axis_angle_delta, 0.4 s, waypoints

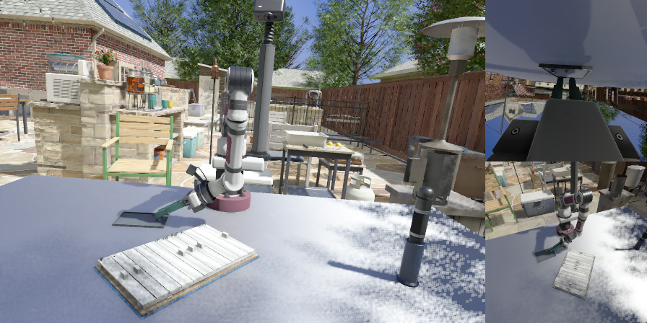R 205 -189 32, -7 -86 -51, 100 -8 0, 11. Camera 1064 57 396, -98 -1 -21, -3 100 7

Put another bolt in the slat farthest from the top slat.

position: -0.1 -0.1 -1.7; rotation: -0.23 -0.64 -0.73 0.1
